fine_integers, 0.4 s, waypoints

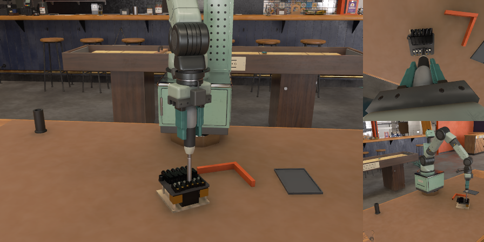R 466 14 198, 0 0 -100, -62 79 0, 35. Camera 1282 79 502, -94 -10 -32, -10 99 0
46618,1393,19846,-10207,29677,-27,3461

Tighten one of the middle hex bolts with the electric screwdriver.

46712,1619,19574,-10368,29642,-20,0
